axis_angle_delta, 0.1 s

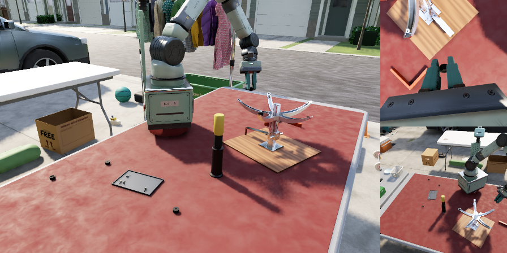R 399 -42 206, -5 -47 -88, -99 16 -3, 18. Camera -134 -1239 548, 18 90 -40, 98 -19 1

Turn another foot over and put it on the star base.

position: 0.9 -1.9 1.9; rotation: 0.98 -0.19 -0.06 10.1; gripper: 1.4
